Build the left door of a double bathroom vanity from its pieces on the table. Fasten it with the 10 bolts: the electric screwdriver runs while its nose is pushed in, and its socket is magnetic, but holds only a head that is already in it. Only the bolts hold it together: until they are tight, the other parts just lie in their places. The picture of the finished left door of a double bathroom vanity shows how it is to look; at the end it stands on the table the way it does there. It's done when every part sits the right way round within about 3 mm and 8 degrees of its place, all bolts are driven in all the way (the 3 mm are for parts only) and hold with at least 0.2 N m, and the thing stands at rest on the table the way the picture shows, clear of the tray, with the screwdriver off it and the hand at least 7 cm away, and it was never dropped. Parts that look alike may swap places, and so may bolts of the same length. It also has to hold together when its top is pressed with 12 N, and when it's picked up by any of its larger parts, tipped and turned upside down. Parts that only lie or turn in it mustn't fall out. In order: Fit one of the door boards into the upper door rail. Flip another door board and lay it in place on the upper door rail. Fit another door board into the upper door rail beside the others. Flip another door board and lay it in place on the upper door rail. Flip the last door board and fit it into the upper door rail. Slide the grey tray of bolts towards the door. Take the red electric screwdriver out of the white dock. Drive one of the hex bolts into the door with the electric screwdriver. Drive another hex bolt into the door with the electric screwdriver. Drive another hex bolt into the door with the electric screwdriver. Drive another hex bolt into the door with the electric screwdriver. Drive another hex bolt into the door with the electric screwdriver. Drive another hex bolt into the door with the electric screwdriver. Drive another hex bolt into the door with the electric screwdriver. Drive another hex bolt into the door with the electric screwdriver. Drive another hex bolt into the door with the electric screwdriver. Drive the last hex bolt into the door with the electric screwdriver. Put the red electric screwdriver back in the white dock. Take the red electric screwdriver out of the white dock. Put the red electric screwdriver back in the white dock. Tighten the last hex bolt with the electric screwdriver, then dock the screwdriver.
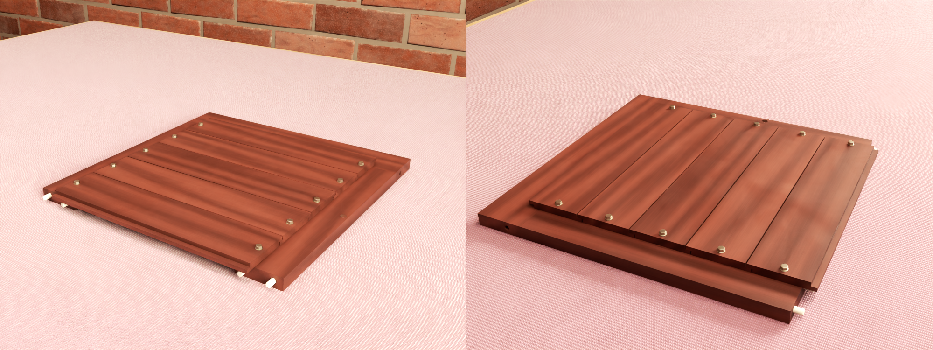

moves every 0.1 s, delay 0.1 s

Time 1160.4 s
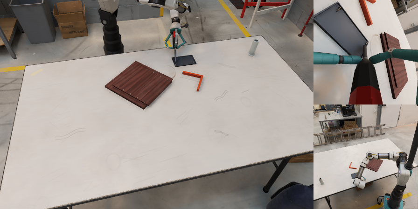C549 R531742583497548412414455478017t500485666i512507666m486507666e499651586

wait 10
Ri488492492
hold
hold
hold
hold
hold
hold
R499498501
R499499498
R499501495
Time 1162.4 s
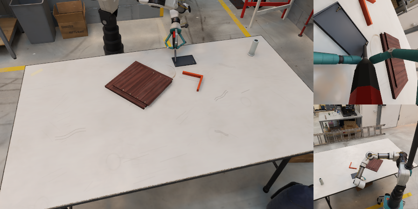C549 R531742583497548412414455478018t500485666i513507666m486507666e499651586

R499502493
R498502493
R498501495
R499499496
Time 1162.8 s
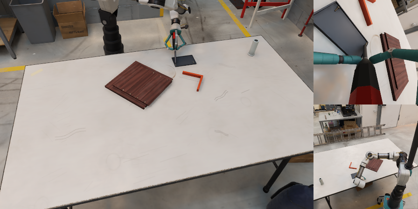C549 R531743581497548412414455478018t500485666i513507666m486507666e499651585

R500499497
R500499497
R500500498500500500500
R500501499498500500500
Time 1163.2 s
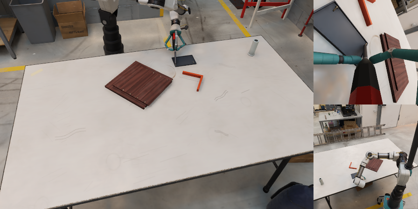C549 R531743579497548412414455478017t500485666i513507666m486507666e498651584

R500504501496500500500
R499506502493500500500
R499507504492500499500
R499508503491501499500
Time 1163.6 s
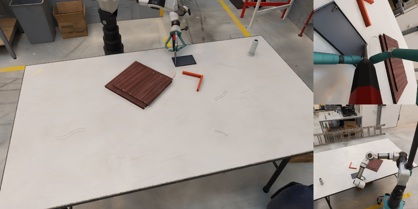C549 R531744579497544410414454481017t500485666i513507666m486507666e499654586

R499508502492501499500
R499508502492500500500
R499507500494500500500i487492492
R499505499496500500500
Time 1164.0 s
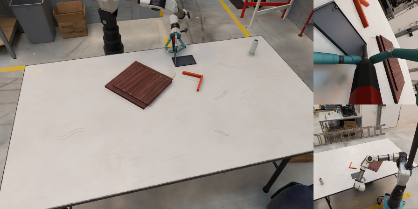C549 R531746579497532405413452487017t500485666i513507666m486507666e500661595

R499503497
R499502495
R499501494
R499501493
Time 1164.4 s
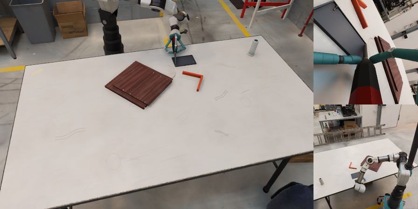C549 R531747579497529404413452488017t500485666i513507666m486508666e500662596

hold
Rm514489490
hold
R499500497
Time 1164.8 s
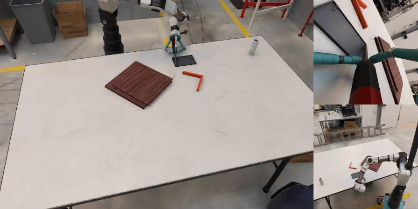C549 R531747578497529404413452488017t500485666i513507666m486508666e500662595

R500498499
R500496502
R499494505
R499492507
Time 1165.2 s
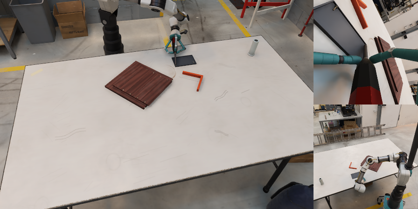C549 R531747579497529404413452488017t500485666i513507666m486508666e500662596

R499488508505500500500
R500482507510500500500i487493492
R500473501519500501500
R500465495527501501500
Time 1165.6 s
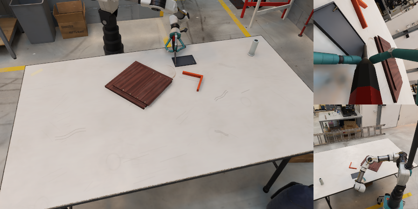C549 R531745581497533406413452486017t500485666i513507666m486507667e500659594

R500460489534501501500
R499459485537501501500
R499460481537500501500
R499463478537500501500
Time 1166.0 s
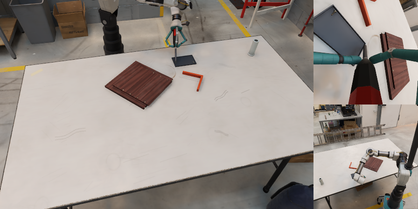C549 R531735579496565424413460470017t500485666i513507666m486507667e492639566

R500467474537500501500
R500471472537500501500
R499475470537500501500i487492492
R499478469537500501500
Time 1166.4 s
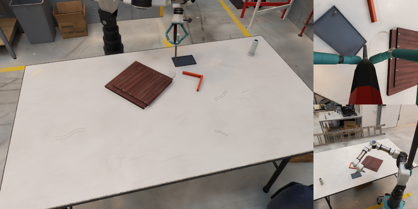C549 R531728573496587452414472458017t500485666i513507666m486507667e478634547

R499482467536501501500
R499485468534500501500
R499490477524500500500
R499494488514500500500
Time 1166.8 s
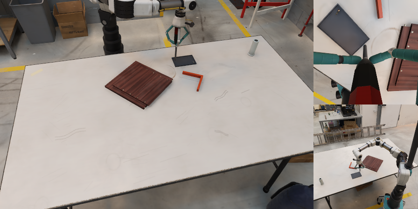C549 R531723566495599490414491451017t500485666i513507666m486507667e459638528

Rt500512493
hold
R500497502499500500500
hold
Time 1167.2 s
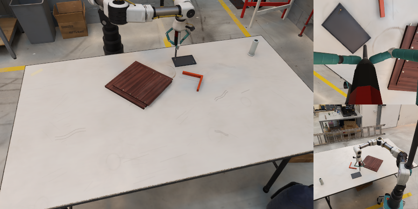C549 R530722563495600502414497450017t500485666i513507666m486507667e454640525

hold
hold
hold
hold
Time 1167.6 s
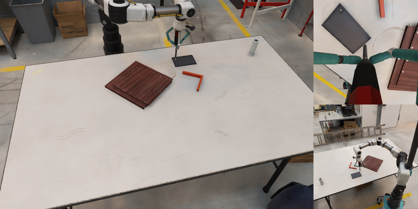C549 R531722563495600501414497450017t500485666i513507666m486507667e454640525

hold
hold
hold
hold
hold
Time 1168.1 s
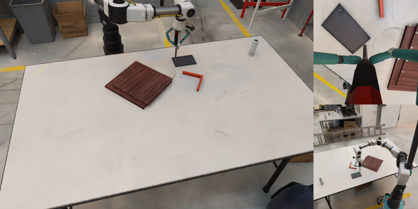C549 R530722563495600501414497450017t500485666i513507666m486507667e454640525

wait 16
R494498500
R483498496501500502500
R469498491502500504500
R454497486504500505500
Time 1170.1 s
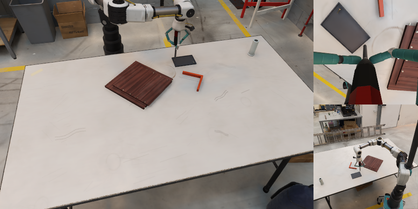C549 R529722563495600501414496450017t500485666i513507666m486507667e453640524

R445498483505500506500e457503479
R439498481505500507500
R438499481505500508500
R438500481505500508500
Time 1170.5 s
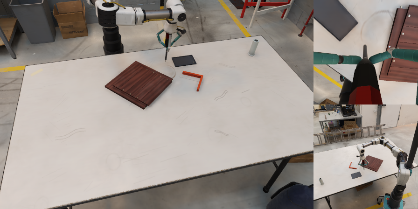C549 R513722558489599506414494450017t500485666i513507666m486507667e440641518

R439500482505500508500
R441499483505500508500
R445499485504500508500
R452499486504500507500
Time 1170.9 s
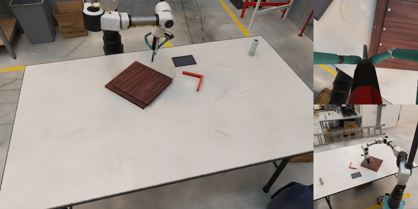C549 R492722553482598512415490449017t500485666i513507666m486507667e423643513

R462500489
R477499493502500503500
Rm515490489
hold
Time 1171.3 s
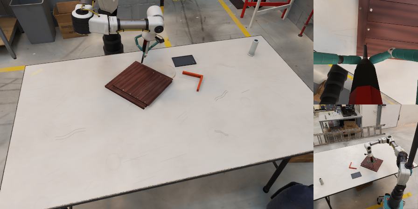C549 R479723549476596516415487449017t500485666i513507666m486507667e412645512

hold
hold
hold
hold
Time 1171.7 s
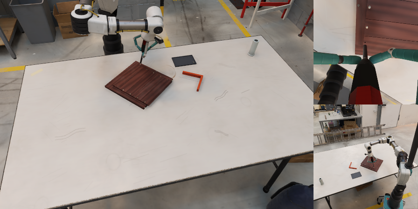C549 R478723549475595516415487449017t500485666i513507666m486507667e412645512

hold
hold
hold
hold
hold
hold
hold
Rm515489489
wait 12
R498499502
R497503503
R496507504
R497508503
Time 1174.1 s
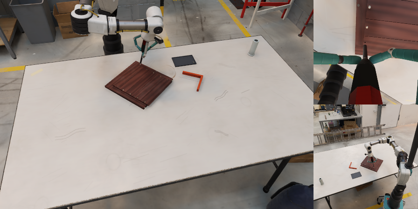C549 R478723549475596516415487449017t500485666i513507666m486507667e412645512

R498507502
hold
hold
hold
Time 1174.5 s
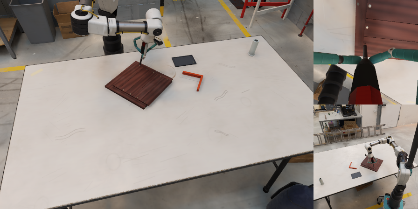C549 R477726549475595516415487448017t500485666i513507666m486507667e411646512

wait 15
Rt500512494
hold
hold
Rt500512493
hold
hold
hold
hold
hold
hold
hold
R499499502
R500500502
hold
R500500501
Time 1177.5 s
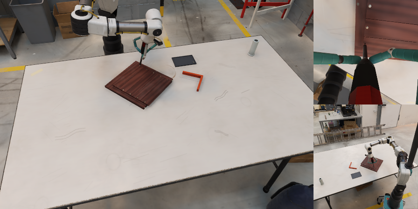C549 R477727549475596516415487449017t500485667i513506666m486507667e411646512

Ri487493492
R500499500
hold
R501499500
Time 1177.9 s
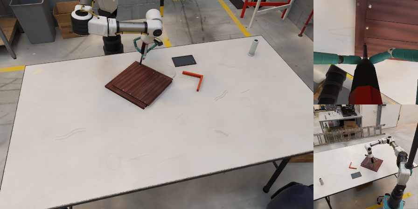C549 R477727549475595516415487448017t500485667i513507666m486507666e412646512

hold
R501498500
hold
R501498500
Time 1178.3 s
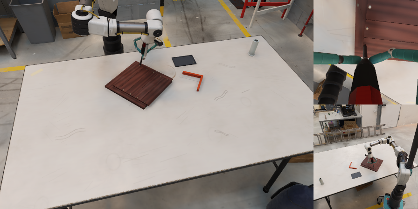C549 R477727549475595516415486448017t500485666i512507666m486507667e412646512

hold
R498498503497500497500
R494497505496499495500
R492496507494500493500
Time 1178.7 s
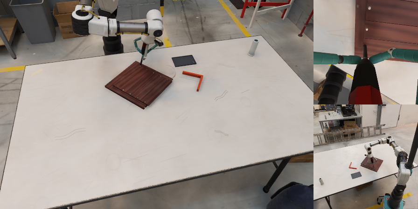C549 R478727549476596515415487449017t500485667i513507666m486507667e411646512

R490496508494500492500
R491497508494500491500
R491497507494500491500
R491497507494500491500
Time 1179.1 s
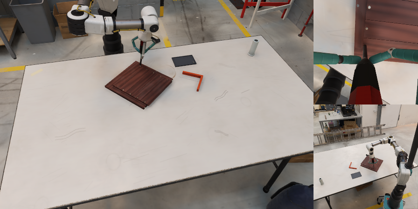C549 R476727550483598510414490449017t500484667i513507666m486507667e406646511

R491497507494500492500
R492499507495500493500
R493500506496500494500
R495501505
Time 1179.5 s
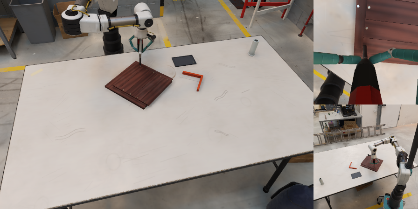C549 R474727552492600503414495450017t500484667i513507666m486507667e400646511

R497501503
hold
R499500502
hold
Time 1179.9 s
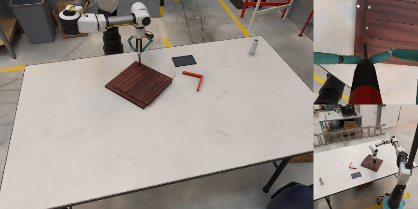C549 R473728552495600501414496450017t500485667i513507666m486507667e398646512

R499499502m516490489
hold
hold
hold
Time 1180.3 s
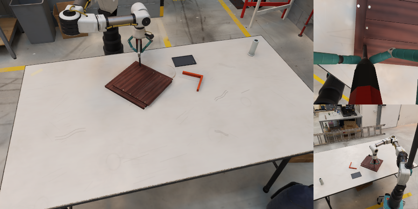C549 R473728552495600501414497450017t500485667i513507666m486507667e398646512

hold
hold
hold
Re494538501
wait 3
